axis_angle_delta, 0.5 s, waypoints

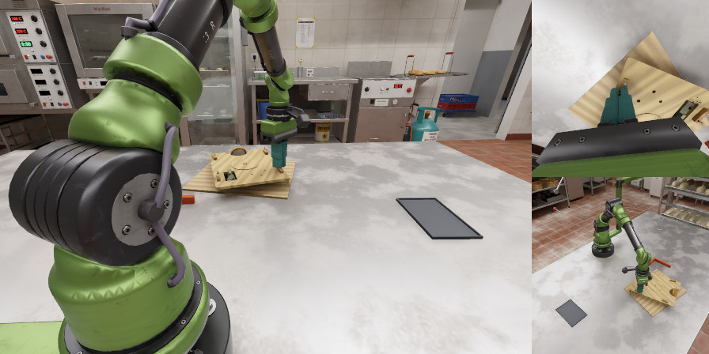R 465 -177 57, 0 -1 -100, -72 70 -1, 5. Camera -174 -122 314, 90 -2 -43, -3 -100 -1

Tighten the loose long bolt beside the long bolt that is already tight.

position: -0.3 0.0 -1.4; rotation: 0.76 0.59 -0.28 0.2; gripper: 0.0
